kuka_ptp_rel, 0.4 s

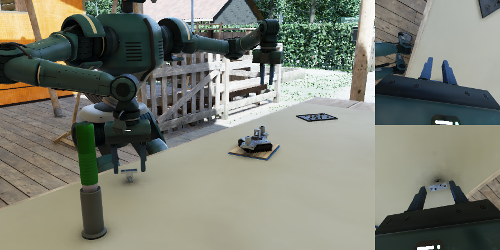R joints 73 67 -87 108 -100 80 79, 416 -327 40, -1 0 -100, -60 -80 1, 58. L joints 54 72 -39 109 -95 108 134, 398 390 182, 0 0 -100, 98 22 0, 24. Torso joints 330. Base. Camera 1084 -836 379, -65 71 -26, 74 67 -1

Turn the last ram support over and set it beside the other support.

R: PTP_REL {A1 -0.25, A2 -0.15, A3 -0.11, A4 -0.10, A5 -0.23, A6 -0.25, A7 0.10}
R: GRIP(17.7)
